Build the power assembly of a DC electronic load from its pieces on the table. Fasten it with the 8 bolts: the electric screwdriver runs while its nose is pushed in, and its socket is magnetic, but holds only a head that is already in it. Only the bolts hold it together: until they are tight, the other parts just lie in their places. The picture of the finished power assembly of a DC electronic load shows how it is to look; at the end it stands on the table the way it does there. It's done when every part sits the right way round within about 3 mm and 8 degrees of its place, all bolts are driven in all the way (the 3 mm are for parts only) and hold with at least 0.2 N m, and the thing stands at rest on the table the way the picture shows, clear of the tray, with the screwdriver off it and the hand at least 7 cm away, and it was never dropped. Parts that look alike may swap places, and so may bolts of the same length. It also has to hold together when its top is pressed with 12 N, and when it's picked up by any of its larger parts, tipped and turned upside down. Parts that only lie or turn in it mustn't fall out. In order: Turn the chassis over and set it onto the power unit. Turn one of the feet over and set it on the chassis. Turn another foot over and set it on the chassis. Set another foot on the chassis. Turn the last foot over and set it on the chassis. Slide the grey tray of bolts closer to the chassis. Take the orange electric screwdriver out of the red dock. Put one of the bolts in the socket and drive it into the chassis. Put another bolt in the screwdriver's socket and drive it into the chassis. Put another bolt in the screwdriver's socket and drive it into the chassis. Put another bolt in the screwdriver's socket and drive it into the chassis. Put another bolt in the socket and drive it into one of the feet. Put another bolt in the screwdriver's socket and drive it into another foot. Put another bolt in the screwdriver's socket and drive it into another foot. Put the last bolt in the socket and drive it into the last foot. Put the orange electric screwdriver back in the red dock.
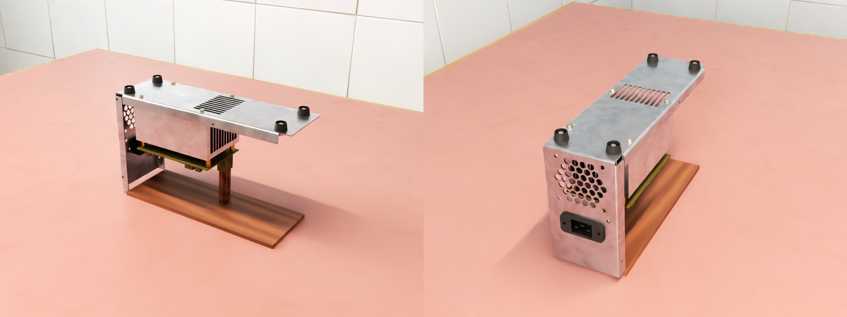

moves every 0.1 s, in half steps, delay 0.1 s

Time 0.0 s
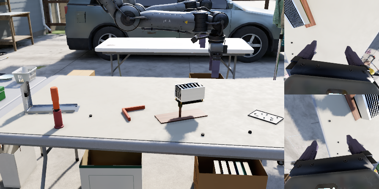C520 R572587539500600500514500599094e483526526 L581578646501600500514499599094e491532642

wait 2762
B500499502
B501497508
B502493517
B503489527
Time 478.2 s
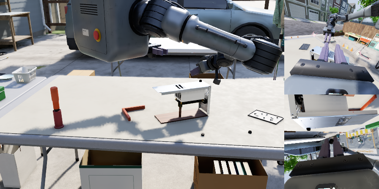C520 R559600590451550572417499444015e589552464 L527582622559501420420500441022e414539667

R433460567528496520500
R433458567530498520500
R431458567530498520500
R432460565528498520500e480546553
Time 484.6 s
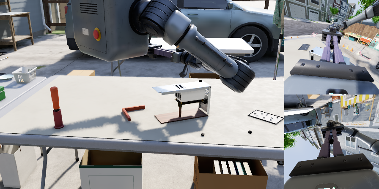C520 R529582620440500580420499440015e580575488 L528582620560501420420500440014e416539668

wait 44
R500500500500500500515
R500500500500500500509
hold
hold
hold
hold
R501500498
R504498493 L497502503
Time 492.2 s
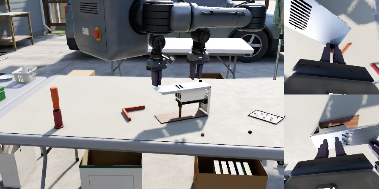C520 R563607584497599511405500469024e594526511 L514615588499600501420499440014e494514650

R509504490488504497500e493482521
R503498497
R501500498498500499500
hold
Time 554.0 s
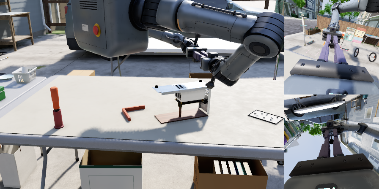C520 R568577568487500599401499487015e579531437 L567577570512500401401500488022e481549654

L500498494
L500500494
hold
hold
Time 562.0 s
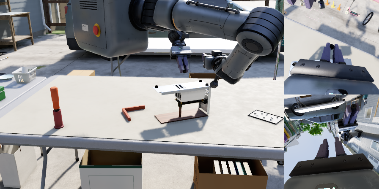C520 R569573559487500599401500487024e571527428 L544594570509568427401499488014e478521662

Re501500502 L441540505556500508500
L441540505556500508500e565450449
R498502499499500502500 L436540506556500508500
L447534505552500505500
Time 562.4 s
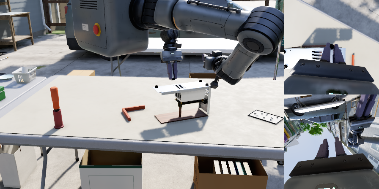C520 R569573559487500599401500487024e572527429 L531604572504593462401499488014e489510654

L454538503544500505500
L465536501532500504500
L477534502522500504500
L489526503512500503500
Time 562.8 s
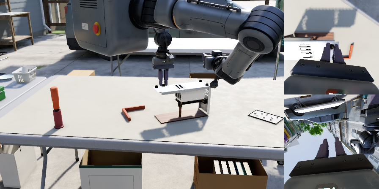C520 R569573559487500599401500487024e572526429 L520612573500600497401500487014e506507636

L496518501
L498512499
hold
hold
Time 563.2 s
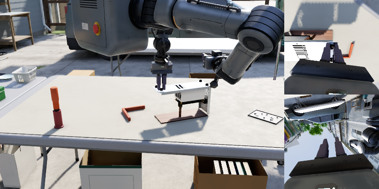C520 R569573559487500599401500487024e572526429 L519616573499600500401499487014e507508634

hold
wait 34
L502504501
L502506501
L500506500
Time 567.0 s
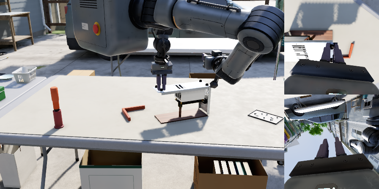C520 R569573559487500599401500487024e572526429 L519617573499600500401499487014e508509634

L500506500
L500504500
L500504500
hold
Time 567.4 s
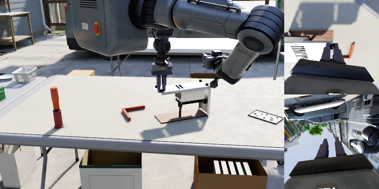C520 R569573559487500599401500487024e572526429 L519617573499600500401499487014e508509634

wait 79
L498502499500500500515
L498502499500500500510
hold
L500504500
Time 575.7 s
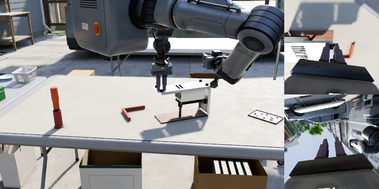C520 R569573559487500599401500487024e572526429 L519617573499600500401499487025e508510634

hold
hold
hold
L500500500500500500505
hold
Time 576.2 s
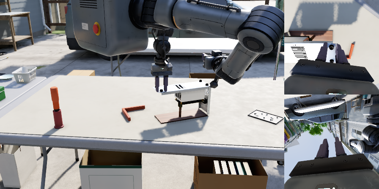C520 R569573559487500599401500487024e572526429 L519618573499600500401499487029e508510634

hold
L500496500
L500492500
L500486500
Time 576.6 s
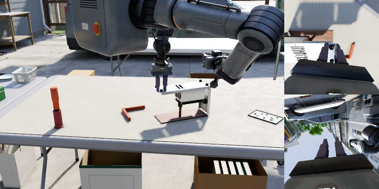C520 R569573559487500599401500487024e572526429 L519617573499600500401499487024e508510634

L498476499
L498468499
L500466500
L502468501
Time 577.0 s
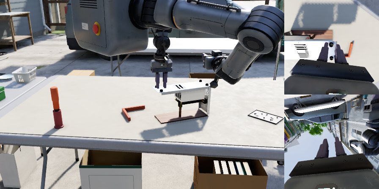C520 R569573559487500599401500487024e572526429 L519612573499600500401499487024e507506635

L502476501
L500486500
L500494500
hold
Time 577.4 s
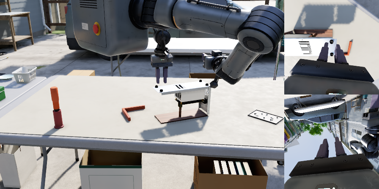C520 R569573559487500599401500487024e572526429 L519607573499600500401499487024e505502636

hold
hold
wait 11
B501501502
B505504513
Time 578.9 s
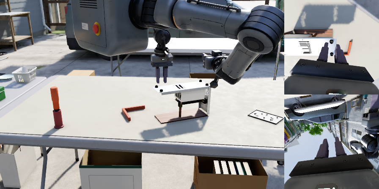C520 R569573559487500599401500487024e572526429 L519607573499600500401499487024e505502636

L499500502 B511508531
B516513547
B519516557
B520517558
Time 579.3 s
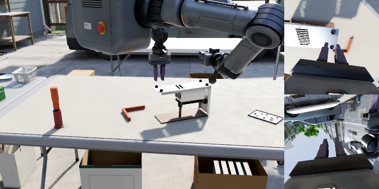C520 R567573581474500597403500474024e586526452 L515607588499600500403499474024e493502648

B518515553
B514511541
B508506524
B504503511
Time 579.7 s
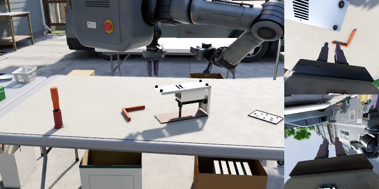C520 R562573601463500593407500463024e596526473 L509607602499600500407499463024e481502657

B506503516
B513505532
B519509548
B523511558
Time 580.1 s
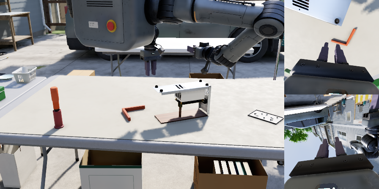C520 R559573611456500590410499456024e602526485 L506607607499600500410499456024e475502662

B523511559
B521510552
B516507539
B508504522
